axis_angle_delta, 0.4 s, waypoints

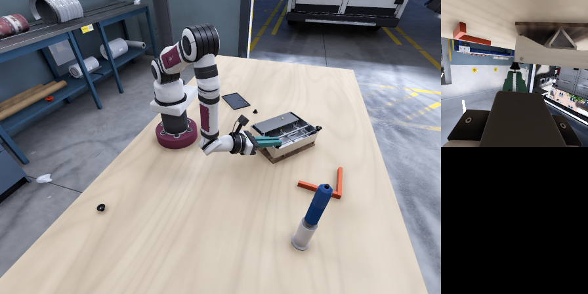R 408 -39 105, 78 58 -22, -59 80 0, 6. Camera 400 -648 591, -23 71 -66, 95 30 0

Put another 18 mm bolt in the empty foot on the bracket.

position: 0.0 0.0 -0.3; rotation: -0.97 -0.17 -0.16 0.5; gripper: 0.5
